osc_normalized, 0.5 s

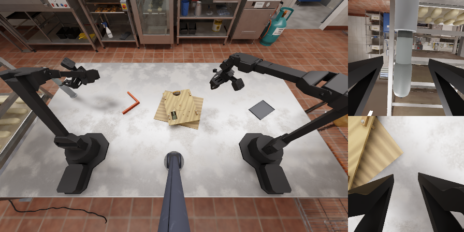R 399 -239 901, 13 12 -98, 64 -77 0, 30. L 450 659 912, -1 98 -18, -100 -1 -1, 56. Head 0 60. Camera -93 0 1412, 50 0 -87, 0 -100 0

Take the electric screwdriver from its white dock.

[-0.002, -0.002, 0.000, 0.000, 0.000, 0.000, 0.10, 0.003, 0.115, -0.021, 0.008, 0.013, -0.008, -0.68, 0.000, 0.000]
